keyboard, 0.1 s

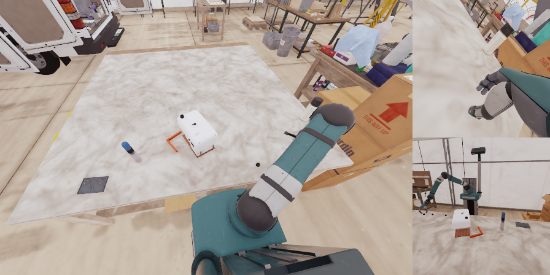R 595 781 525, -1 100 0, 72 0 69, 40, tips 15 19 125, 24 74 125, 6 74 125. Base. Camera 846, 0 80 59, 100 0 0

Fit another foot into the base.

> d19 f6 s9 e2
